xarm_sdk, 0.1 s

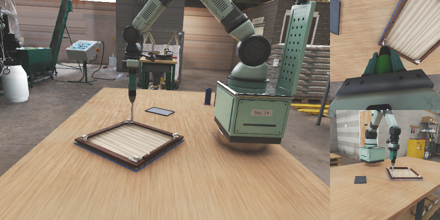R 478 -133 191, 0 1 -100, -8 100 1, 35. Camera 373 879 396, -4 -96 -29, -100 3 5
arm.set_servo_cartesian([478.0, -133.1, 191.0, 179.6, 0.0, -175.3])
arm.set_gripper_position(317)

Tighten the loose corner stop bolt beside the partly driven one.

arm.set_servo_cartesian([475.2, -134.4, 191.0, 180.0, 0.0, -175.3])
arm.set_gripper_position(227)
